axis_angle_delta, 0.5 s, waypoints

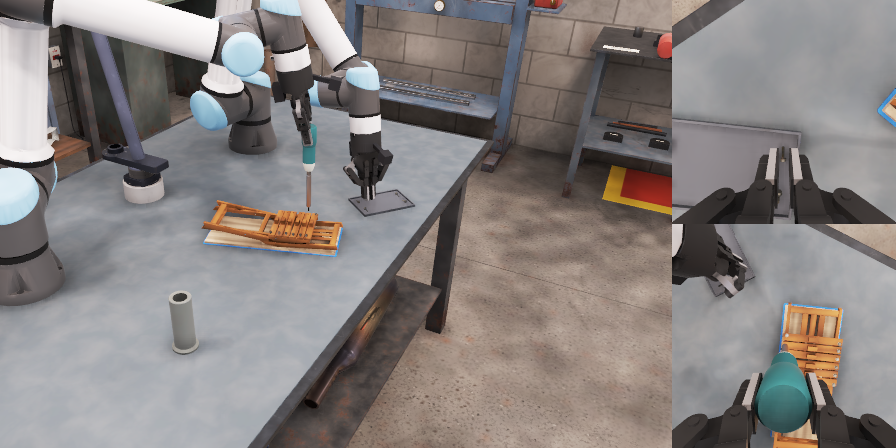R 449 66 249, 18 10 -98, 43 -90 -1, 34. L 546 209 64, 17 -12 -98, -53 -85 1, 8. Camera 1077 -1069 772, -38 78 -51, 89 45 3

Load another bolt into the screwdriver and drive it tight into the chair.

right position: 0.0 0.0 0.1; gripper: 0.0
left position: 0.0 -0.1 -1.9; rotation: 0.38 -0.24 -0.89 1.2; gripper: 0.9
